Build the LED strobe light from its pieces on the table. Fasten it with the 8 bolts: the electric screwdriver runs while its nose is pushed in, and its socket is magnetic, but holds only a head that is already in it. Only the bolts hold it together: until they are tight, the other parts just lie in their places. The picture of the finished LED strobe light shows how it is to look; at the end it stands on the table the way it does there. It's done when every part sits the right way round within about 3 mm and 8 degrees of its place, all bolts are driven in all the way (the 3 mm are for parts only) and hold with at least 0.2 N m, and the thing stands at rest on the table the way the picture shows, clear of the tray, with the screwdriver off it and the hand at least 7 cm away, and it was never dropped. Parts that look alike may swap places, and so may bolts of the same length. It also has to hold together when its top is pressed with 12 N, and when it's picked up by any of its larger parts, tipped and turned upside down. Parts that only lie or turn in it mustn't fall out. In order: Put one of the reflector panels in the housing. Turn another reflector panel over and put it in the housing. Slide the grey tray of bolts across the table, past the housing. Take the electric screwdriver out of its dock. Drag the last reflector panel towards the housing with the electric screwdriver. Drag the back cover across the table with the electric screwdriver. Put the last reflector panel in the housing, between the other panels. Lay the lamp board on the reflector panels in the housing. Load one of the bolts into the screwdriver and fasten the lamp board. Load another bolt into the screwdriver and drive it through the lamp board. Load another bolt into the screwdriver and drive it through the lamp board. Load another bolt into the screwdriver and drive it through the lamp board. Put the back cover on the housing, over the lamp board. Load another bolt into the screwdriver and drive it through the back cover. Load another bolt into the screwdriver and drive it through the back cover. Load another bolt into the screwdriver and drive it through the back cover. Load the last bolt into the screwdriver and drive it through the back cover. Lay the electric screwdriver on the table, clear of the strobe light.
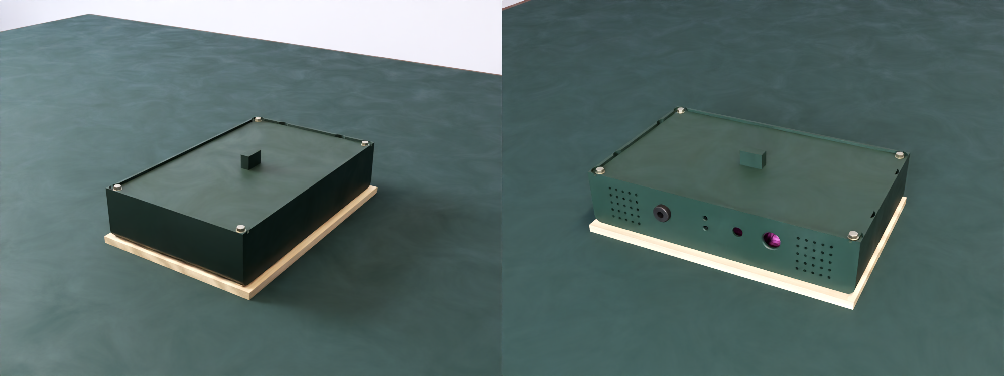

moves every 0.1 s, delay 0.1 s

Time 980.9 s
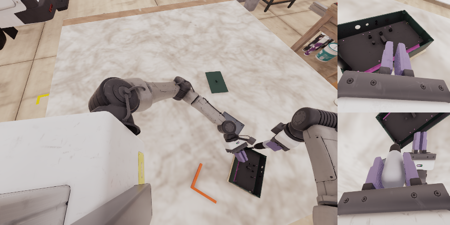C566 R611622267511598483418499443034e564564207 L595658254541527413410499457008e514626342

hold
R499504500 L500504500
hold
L500505500
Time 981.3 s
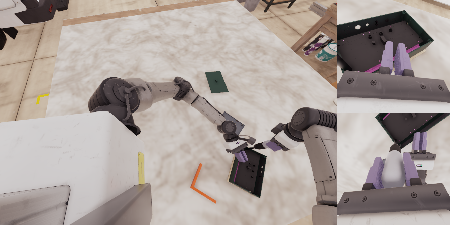C565 R611622267512598482418500443034e564564207 L595658254541527413410499457008e514626342

R500505500
hold
hold
hold
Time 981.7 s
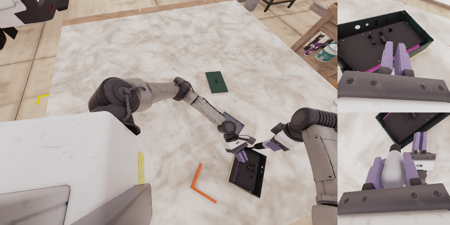C565 R611623267512598482418499443034e564565207 L595658254541527413410498457008e514626342

hold
hold
hold
hold
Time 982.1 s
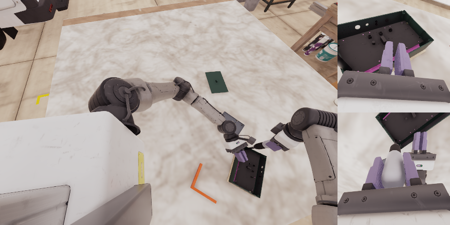C566 R611623267512598482418500443034e564565207 L595658254541527413410498457008e514626342

hold
hold
hold
hold
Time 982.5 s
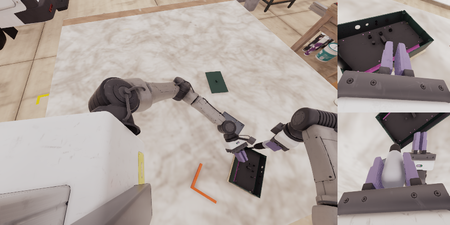C566 R611623267512598482418500443034e564564207 L595658254541527413410498457008e514626342

hold
hold
hold
hold
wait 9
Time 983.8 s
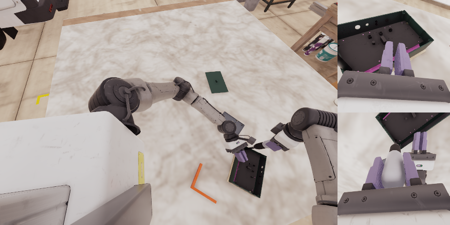C566 R611623267512598482418500443034e564565207 L595658254541527413410498457008e514626342

hold
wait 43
R499503500
R499500500
R499498500
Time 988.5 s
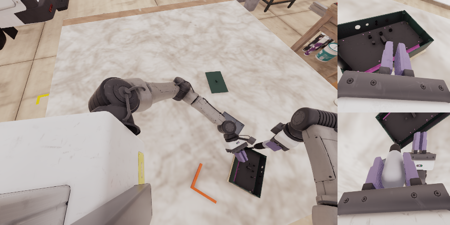C566 R611622267512598482418500443034e564564207 L595658254541527413410498457008e514626342

R499496500e500494500
R499493500 Le502497500
R500490500
R500490500
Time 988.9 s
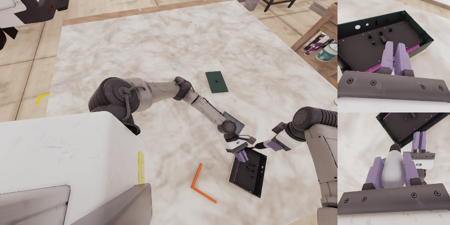C565 R611620267512598483418500443034e564562207 L596658254541527413410499457008e514626342

R500494500
hold
hold
hold
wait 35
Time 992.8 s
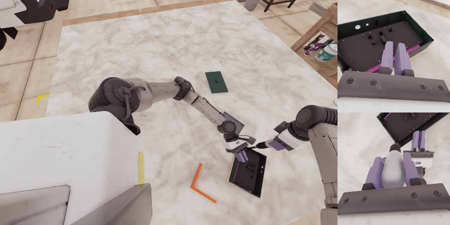C566 R611619267512598483418500443034e564561207 L596658254541526413410499457008e514626342

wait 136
R499496499 L498502501
R498491497 L497497503
R498482497 L496489511501500500500
R497472499 L496481521
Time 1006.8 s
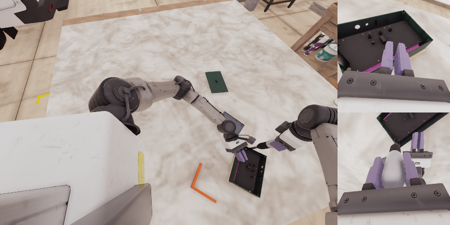C566 R610615266512598483418500443034e565559205 L595656256541527413410499457008e514624345

R489470502 L497478531
R473476504 L497480540
R460484504e500480488 L497485544503501501500
R454490504 L498490546507502502500
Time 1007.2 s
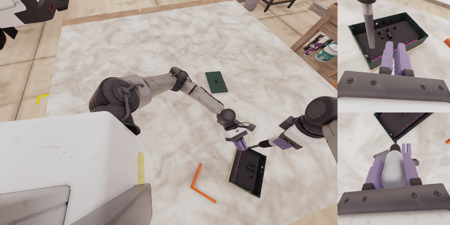C566 R602605267513598483418501443034e565553202 L593649269541528413410499457008e509619352

R454492504 L503495543513504503500
R455492504e499486495 L505501536521506505500e511459513
R455492504 L507507530527507506500
R455493505 L507509527529508507500
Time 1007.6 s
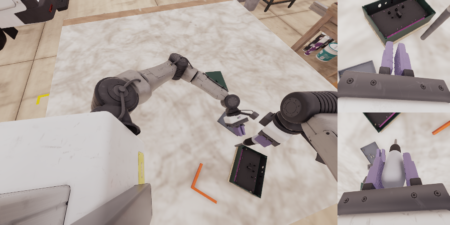C566 R583602269513598483418501443034e565546198 L594648286533550420407504463008e509606361

R454494505e495489505 L507511525530508508500
R454493505 L508510525531508507500
R461497505 L509510526531508507500
R472503504 L507509525530508507500e526477485
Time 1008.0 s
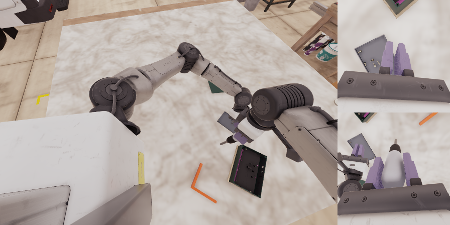C566 R562599271513598482418501443034e563541200 L598652299516586452402507479008e522590358

R484507502 L506508525530508507500
R494506501 L506508525530508507500
L506507522527507507500
R500500501 L505504518522506506500
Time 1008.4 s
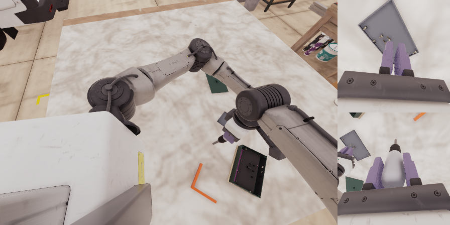C566 R558602272513598482418500443034e563542201 L600655309505599487400504491008e529584353

L504503512515504504500
L502502506507502502500
R500499500
L500501501501501500500
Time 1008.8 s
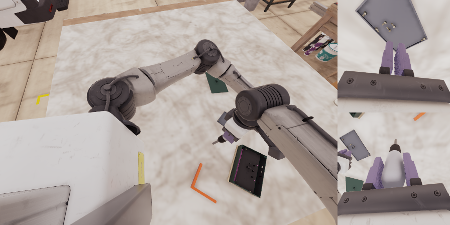C566 R558602272512598482418500443034e563542201 L601656313500600504400500497008e535582347

hold
L500500499500500500500
hold
L500500500
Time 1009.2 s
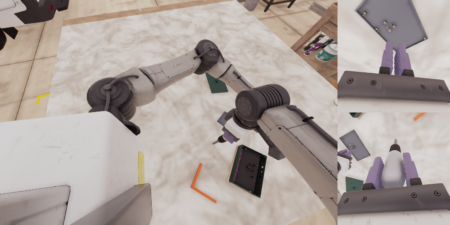C566 R558602272512598482418500443034e563542201 L601656313500600505400500497008e535582347

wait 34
L500501500501500500503
L499507502503500500503
L498515504506500500497e505502493
L498524507511500500500
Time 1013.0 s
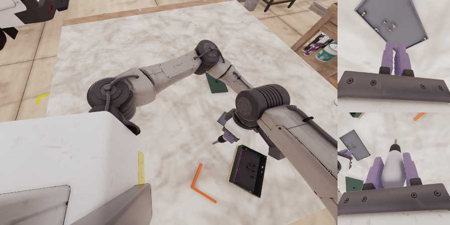C566 R558602272512598482418500443034e563542201 L601659314500600508400500497008e536582346

L499529508514500500497
L498526506510500500497
L499517502505500500497
L500509502
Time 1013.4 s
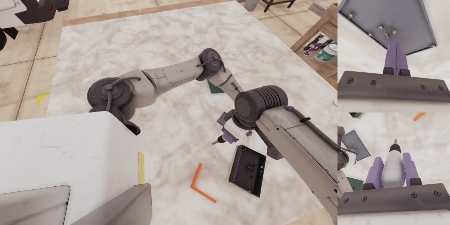C566 R558603272512598482418500443034e563542202 L600670316499597522400500497000e538587342

L500504500500500500497
L500501498
L500501496
L501501494
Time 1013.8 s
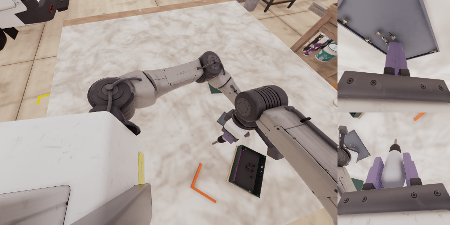C566 R558603272512598482418500443034e563542201 L600672316499597524400500497000e539589340

L501500493
L500499493
L500500493
L500500493
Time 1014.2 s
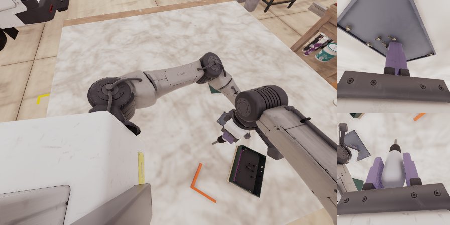C566 R558603272512598482418500443034e563542201 L600672313499597524400500497000e539589339

L500501493
L500500494
L500500494
L501500493
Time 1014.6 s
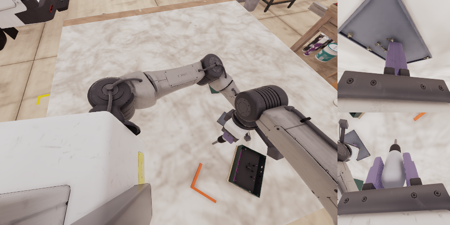C566 R558603272512598482418500443034e563542201 L600672310499597524400500497000e540589338

L501500492
L501500493e504497496
L500500494
L500500495
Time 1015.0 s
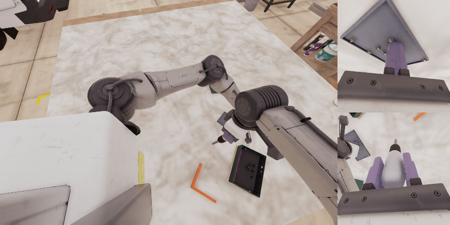C566 R558603272512598482418500443034e563542201 L600672307499597524400500497000e541589336

L500500496
hold
hold
hold
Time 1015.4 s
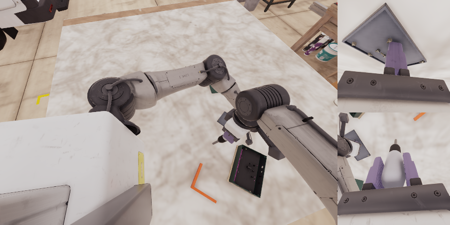C566 R558602272512598482418500443034e563542201 L600672306499597524400500497000e542588335

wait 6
L500498500
L500495500
L501491500
L501488499
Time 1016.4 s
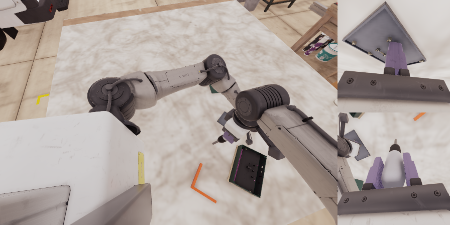C566 R558602272512598482418500443034e563542201 L600671306499597524400500497000e542588336

L502483498496500500507
L502479496491500500500
L502477495489500500509
L501479495489500500500
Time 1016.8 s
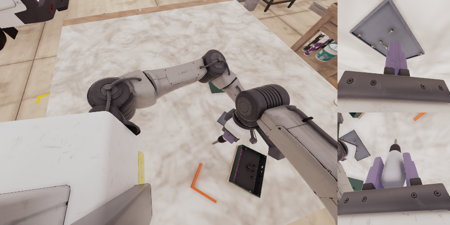C566 R558602272512598482418500443034e563542201 L601664305499598518400500497000e540585339

L501484496492500500500
L501492498495500500500
L501496498
hold
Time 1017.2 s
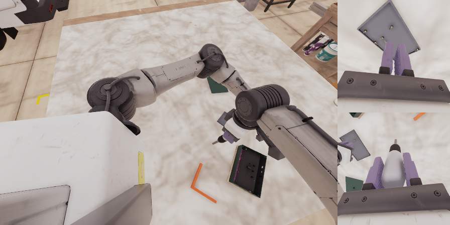C566 R558602272512598482418500443034e563542201 L601657303500600506400500497008e538583343

L500500500
hold
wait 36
L500500500500499500500
L500500501500497500500
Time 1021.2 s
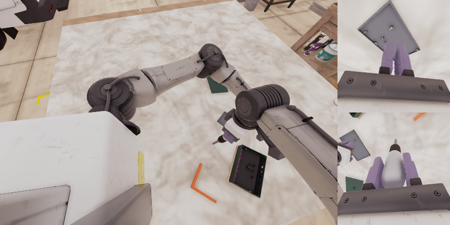C566 R558602272512598482418500443034e563542201 L601657303500600505400500497008e538583343

L500500501500494500500
L501500502500489500500e501497500
L501499501500486500500
L501499501500486500500
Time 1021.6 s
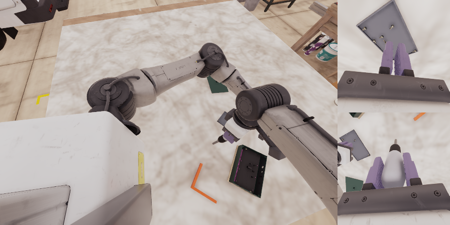C566 R558601272512598482418500443034e563541201 L601656304499600505401500485008e538581343

L501499501500489500500
L501500501500494500500
hold
L500499500500499500500
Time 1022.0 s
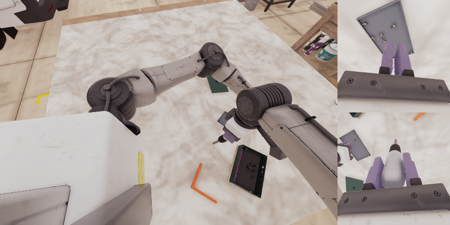C566 R558601272512598482418500443034e562541201 L602656304498600505404500472008e538581343

hold
hold
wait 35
L500502500
L500506502502500500500
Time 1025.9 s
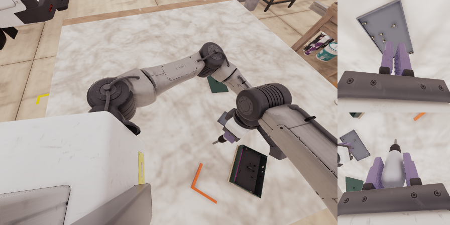C566 R558601272512598482418500443034e562541201 L602656304498600505404500471008e538581343

L500513504506500501497
L500522506510500503500
L499528507512500504500
L499526506510500503504
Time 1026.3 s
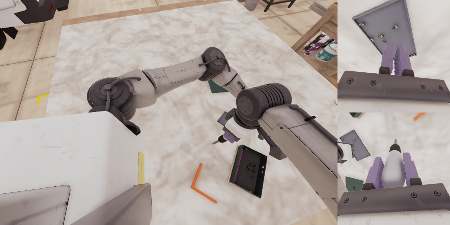C566 R558601272512598482418500443034e562541201 L601663306495599515404500471008e540584339

L500518504506500501504
L501511502e503503492
L501506501501500500497
L501504499
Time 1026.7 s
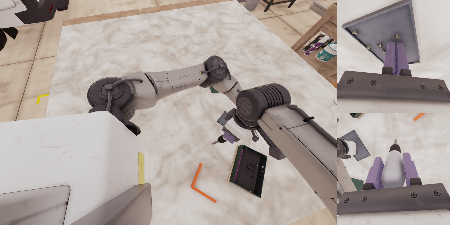C565 R558602272513598482418500443034e563542201 L602671307493597523404500471001e543589333

L501503498
L501500496
L502499495
L502499494
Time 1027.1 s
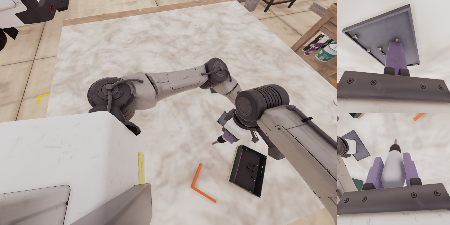C566 R558602272512598482418500443034e563542201 L602672306493597523404500471000e543589332

L502499494
L502500494
L502500494
L502500495
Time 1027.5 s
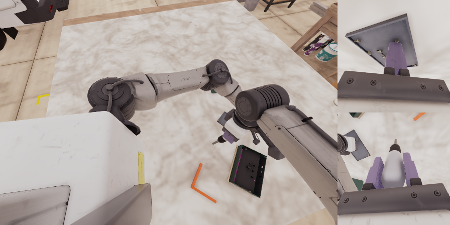C566 R558602272512598482418500443034e563542201 L603672303493597523404500471000e544590331

L501500497
hold
hold
hold
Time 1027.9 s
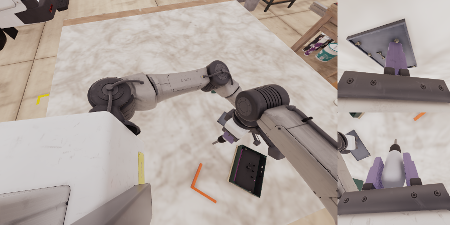C566 R558602272512598482418500443034e563542201 L603672302493597523404500471000e545590330

hold
hold
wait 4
L501498500
L501495500
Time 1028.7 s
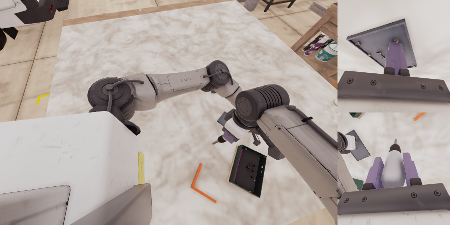C566 R558602272512598482418500443034e563542201 L603671302493597523404500471000e545590330

L500491500
L499487500499500500500
L499482498496500499514
L500477495491500497507
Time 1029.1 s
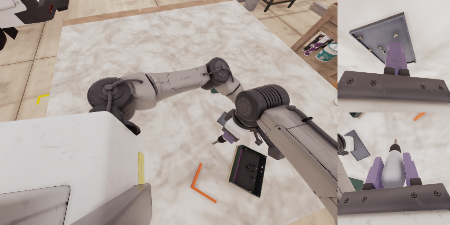C566 R558602272512598482418500443034e563542201 L603667302493597522404500471000e544588331

L500476494489500497509
L500480495490500497500
L501486496492500498500e495492511
L501492497495500499500
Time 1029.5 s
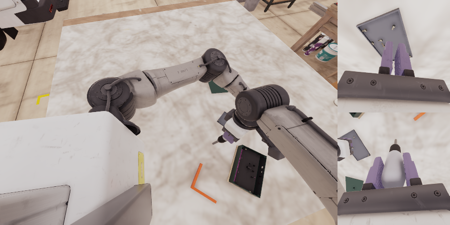C565 R558602272512598482418500443034e563542201 L603657300498600506404500471008e541583339

L500496499
hold
hold
hold
hold
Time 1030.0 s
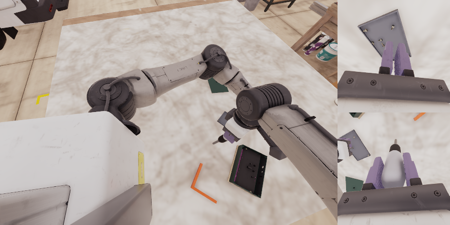C566 R558601272512598482418500443034e562541201 L603656299498600505404500471008e540582340

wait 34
L501503501500501500500
L501508502500503500500
L502515504499507500500
L502522506499511500500
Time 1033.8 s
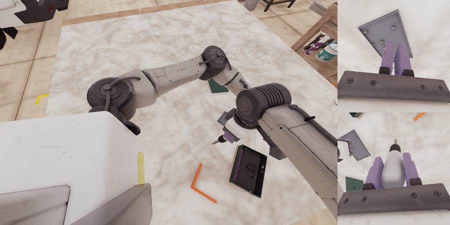C566 R558601272512598482418500443034e562541201 L603658300498600505403500474008e540582340

L503527507499512500500
L503528506499512499500
L502523505499509499500
L501516503
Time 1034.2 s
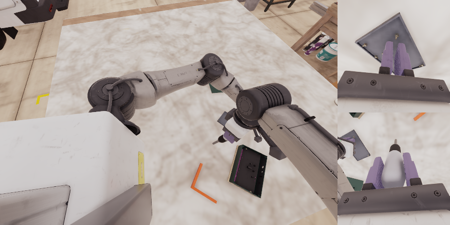C566 R558601272512598482418500443034e562541201 L604669303500600503400500491008e540589338

L501510502
L501506500
hold
L500501500
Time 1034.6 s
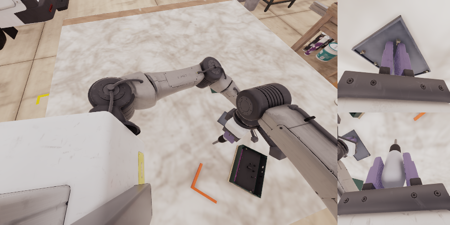C566 R558601272512598482418500443034e562541201 L605673303500600503400500493008e540592337

hold
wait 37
L500500499
L500499499
hold
